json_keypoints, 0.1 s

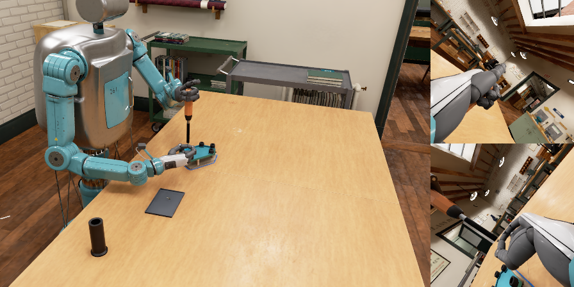R 479 -104 139, 17 97 19, 98 -18 1, 0, tips 18 41 105, 19 54 107, 6 45 63. L 470 -173 351, -3 -99 12, -100 3 -6, 0, tips 65 -95 80, 23 -37 62, 5 -34 58. Base. Camera 862 -1297 783, -21 87 -45, 97 25 4
{"right": {"points": [458.6, -220.4, 115.5, 469.5, -102.7, 138.7, 489.1, -106.3, 138.9], "thumb": [18.0, 41.1, 105.2], "index": [19.4, 53.5, 106.8], "middle": [6.4, 44.6, 62.8]}, "left": {"points": [473.6, -53.4, 336.4, 459.8, -172.3, 350.1, 479.7, -172.8, 351.3], "thumb": [64.6, -95.0, 79.5], "index": [22.6, -36.6, 61.8], "middle": [4.7, -34.3, 58.1]}, "base": [0.0, 0.0, 0.000]}

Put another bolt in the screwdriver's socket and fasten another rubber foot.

{"right": {"points": [458.5, -220.4, 115.6, 469.0, -102.6, 138.8, 489.3, -106.3, 139.0], "thumb": [19.5, 45.1, 103.2], "index": [19.6, 50.0, 104.8]}, "left": {"points": [473.5, -53.4, 337.1, 459.6, -172.3, 350.3, 479.6, -172.8, 351.5], "thumb": [64.2, -95.2, 79.5], "index": [22.3, -40.0, 58.8], "middle": [5.2, -39.4, 54.1]}}
